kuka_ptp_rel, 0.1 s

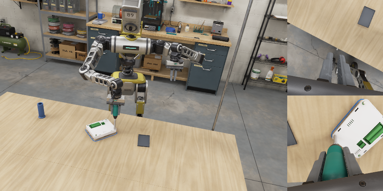R joints 63 18 -65 74 61 -97 55, 513 -93 171, 0 0 -100, -10 -99 0, 34. L joints 74 67 -50 125 89 -108 54, 380 280 369, 21 0 -98, 0 -100 0, 11. Torso joints 483. Base. Camera 1791 -87 1036, -86 11 -49, 8 99 9

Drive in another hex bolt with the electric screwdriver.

R: GRIP(0.0)
